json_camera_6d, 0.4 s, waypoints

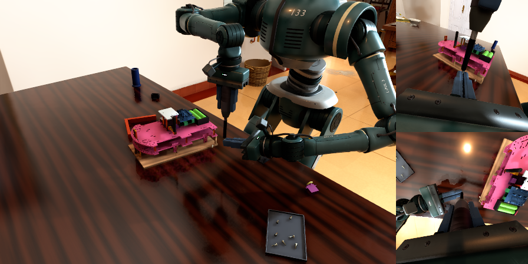R 86 -79 938, 0 86 51, -85 -27 45, 31. L 96 33 995, -83 -7 55, 52 -44 73, 2. Base. Camera 634, 0 -86 -51
{"right": {"position": [0.086, -0.079, 0.938], "rotation": [-0.522, 0.432, -0.735, -0.853, -0.267, 0.449], "gripper": 0.031}, "left": {"position": [0.096, 0.033, 0.995], "rotation": [-0.190, -0.897, -0.398, 0.524, -0.436, 0.732], "gripper": 0.002}, "base": [0.000, 0.000, 0.000]}

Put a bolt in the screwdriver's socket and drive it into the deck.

{"right": {"position": [0.086, -0.075, 0.941], "rotation": [-0.522, 0.432, -0.736, -0.853, -0.265, 0.449], "gripper": 0.000}, "left": {"position": [0.095, 0.030, 0.994], "rotation": [-0.182, -0.897, -0.402, 0.524, -0.434, 0.733], "gripper": 0.000}, "base": [0.000, 0.000, 0.000]}
